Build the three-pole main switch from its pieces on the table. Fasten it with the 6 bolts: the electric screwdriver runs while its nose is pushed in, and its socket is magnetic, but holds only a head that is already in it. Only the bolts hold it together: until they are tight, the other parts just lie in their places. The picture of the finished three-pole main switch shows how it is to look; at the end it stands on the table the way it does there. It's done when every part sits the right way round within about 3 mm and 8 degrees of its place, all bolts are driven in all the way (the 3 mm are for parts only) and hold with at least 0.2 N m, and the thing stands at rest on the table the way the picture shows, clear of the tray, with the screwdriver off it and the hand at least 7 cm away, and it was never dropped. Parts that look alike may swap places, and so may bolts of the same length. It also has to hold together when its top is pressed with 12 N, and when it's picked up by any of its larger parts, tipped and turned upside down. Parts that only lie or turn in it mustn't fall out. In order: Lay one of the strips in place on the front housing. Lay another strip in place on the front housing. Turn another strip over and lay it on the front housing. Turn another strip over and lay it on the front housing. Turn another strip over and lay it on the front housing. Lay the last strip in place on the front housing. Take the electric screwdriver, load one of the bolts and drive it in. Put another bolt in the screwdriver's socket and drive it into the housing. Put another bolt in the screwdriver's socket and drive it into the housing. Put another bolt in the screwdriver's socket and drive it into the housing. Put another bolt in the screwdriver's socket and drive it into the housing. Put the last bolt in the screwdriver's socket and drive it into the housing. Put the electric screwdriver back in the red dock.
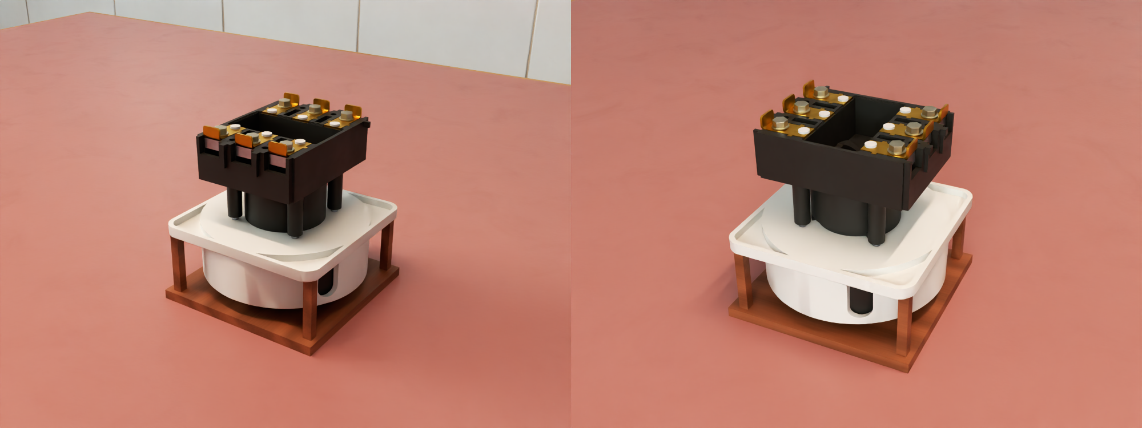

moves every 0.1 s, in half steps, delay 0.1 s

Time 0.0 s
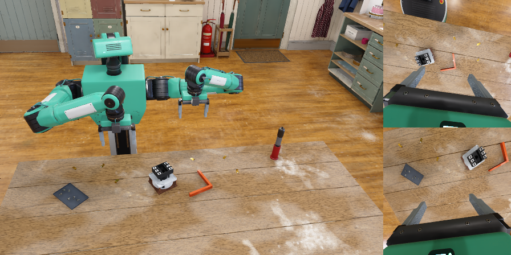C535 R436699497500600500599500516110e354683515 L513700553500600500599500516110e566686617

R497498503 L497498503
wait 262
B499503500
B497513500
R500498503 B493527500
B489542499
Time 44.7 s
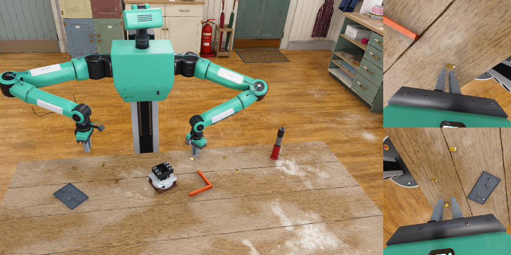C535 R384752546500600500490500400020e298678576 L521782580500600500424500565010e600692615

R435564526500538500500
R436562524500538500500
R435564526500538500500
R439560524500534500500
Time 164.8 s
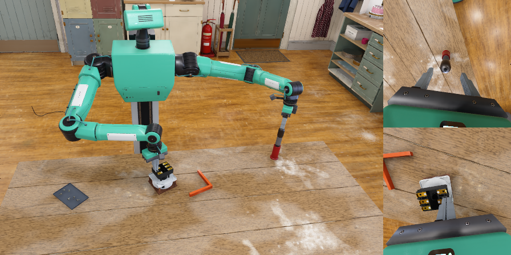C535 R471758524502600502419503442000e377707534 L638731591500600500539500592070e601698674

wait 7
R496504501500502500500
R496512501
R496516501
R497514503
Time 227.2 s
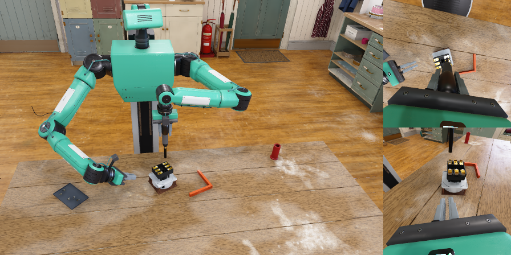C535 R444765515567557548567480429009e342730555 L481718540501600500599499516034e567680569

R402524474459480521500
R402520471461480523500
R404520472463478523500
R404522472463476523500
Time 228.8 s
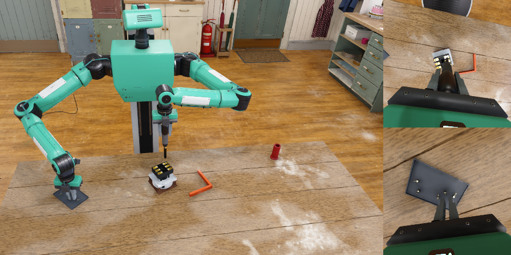C535 R375784497500600500600500497009e315710564 L481718540501600500599499516034e567680569

R501498501
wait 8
R500498503
R500506506
R500514511
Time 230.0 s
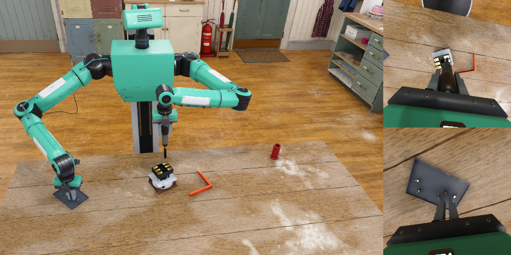C535 R375784497500600500600500497009e315710565 L481718540501600500599499516034e567680569

R500516511
R499514507499502501500
R501512504
R501508504
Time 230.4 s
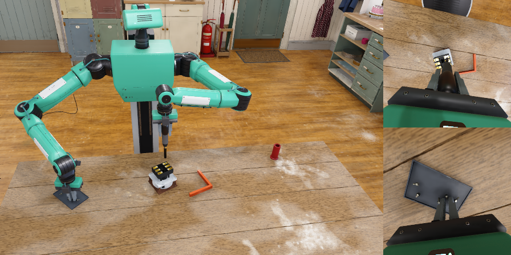C535 R375788498499600500600501496009e314711565 L481718540501600500599499516034e567680569

R501504501
R501500501
hold
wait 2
R501500501500500500491
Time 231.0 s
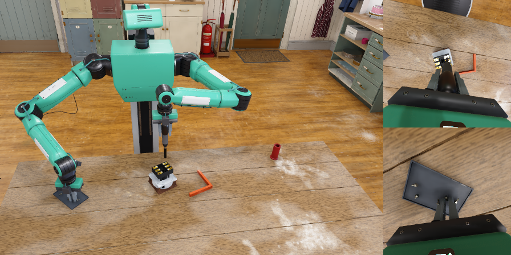C535 R375788498500600500600500496009e315711565 L481718540501600500599499516034e567680569

hold
hold
hold
hold
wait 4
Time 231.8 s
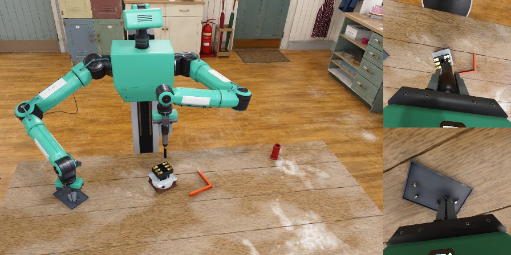C535 R375788498500600500600500496003e315711565 L481718540501600500599499516034e567680569

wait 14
R500490503 L494494494
R500476503 L484492485
R514458503504504493500 L467486470e467474476
R537448508510512484500e504492490 L452482455e453458468
R562454514518520476500 L439478442499500501500
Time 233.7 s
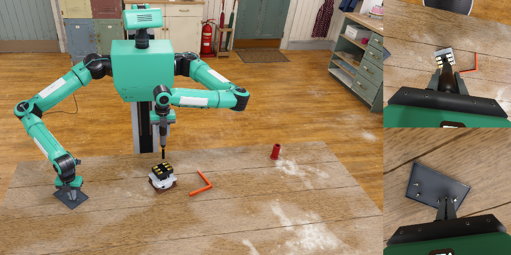C535 R376784498501600501600499495003e314709565 L478717536501600500599499516034e564678566

R584472518527526470500 L432482435
R593474514532530467500 L433484434
R595480518535532467500 L439500442
R595478521537530469500 L452512455
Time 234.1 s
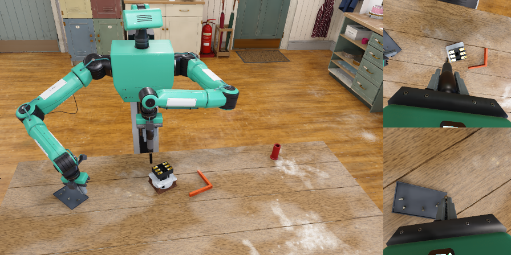C535 R392777501523596516595482476003e319712562 L464714523501600501599499516034e549673557

R596476525538528470500 L464524465
R595476524541526473500 L477526475500500503500
R593478519542526474500 L487522485
R592480521545524474500 L496512493
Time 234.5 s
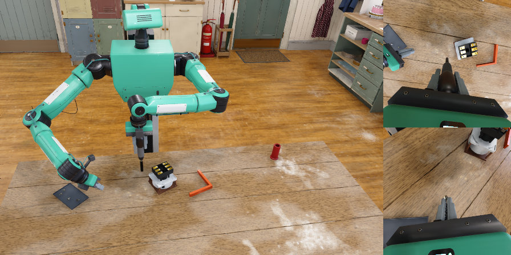C535 R412773505547581534582473450003e327719558 L455718514500600501599500516034e539675553

R591476519545524474500 L500504500
R591474519547522476500 L500498503
R591474519548518477500
R589478518547514479500
